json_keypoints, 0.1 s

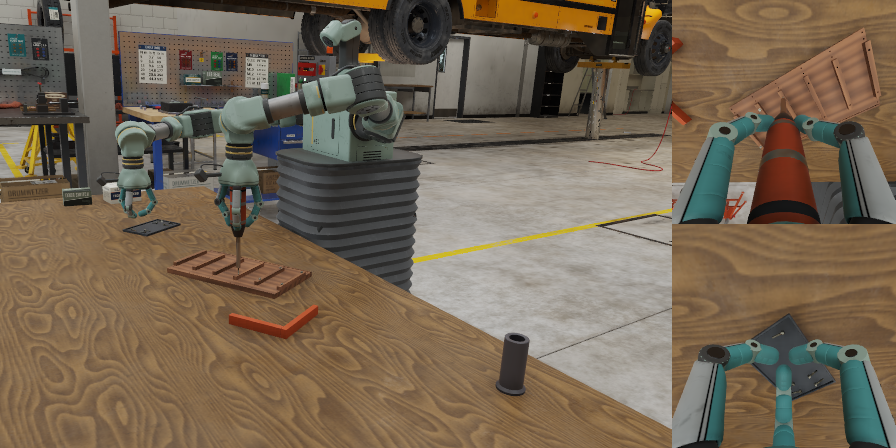R 641 -196 44, 0 0 -100, -56 -83 0, 14, tips 0 -15 132, 13 7 132, -13 7 132. L 548 335 148, 1 -1 -100, 50 -87 1, 26, tips 0 21 145, 18 -10 145, -18 -10 145. Base. Camera 1074 1505 502, -54 -80 -27, -83 55 4
{"right": {"points": [641.0, -195.4, 164.1, 650.6, -181.6, 44.1, 631.6, -209.4, 44.1], "thumb": [0.0, -15.0, 132.3], "index": [12.8, 7.3, 132.3], "middle": [-12.9, 7.1, 132.4]}, "left": {"points": [546.3, 335.8, 267.8, 559.1, 315.0, 148.1, 536.3, 354.5, 147.5], "thumb": [0.0, 21.2, 145.2], "index": [17.7, -10.0, 144.8], "middle": [-18.1, -10.3, 144.9]}, "base": [0.0, 0.0, 0.000]}

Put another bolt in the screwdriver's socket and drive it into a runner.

{"right": {"points": [640.9, -195.1, 163.9, 650.5, -181.3, 43.8, 631.4, -209.3, 43.9], "thumb": [0.0, -15.2, 132.4], "index": [12.8, 8.0, 132.5], "middle": [-12.6, 7.3, 132.2]}, "left": {"points": [546.2, 336.2, 265.1, 555.5, 321.7, 145.3, 539.9, 348.7, 144.9], "thumb": [0.0, -4.9, 130.1], "index": [-19.1, 9.2, 114.8], "middle": [19.0, 7.6, 113.9]}}
